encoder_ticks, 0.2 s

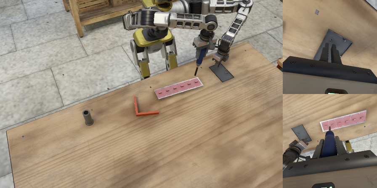R joints 126 -1 -107 69 -50 89 64, 434 53 1024, 0 0 -100, 0 -100 0, 32. L joints 107 64 -119 121 -90 75 -104, 366 267 801, 0 0 -100, -36 93 0, 9. Torso joints 298. Base. Camera 1167 -568 1876, -56 21 -80, 35 94 0
3484,2039,833,2832,1477,3064,2774,32,3270,2780,693,3426,1021,2899,866,9,298,0,0,2048

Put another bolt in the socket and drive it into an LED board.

3487,2038,834,2828,1478,3069,2772,0,3284,2771,666,3422,1021,2882,737,10,296,0,0,2048
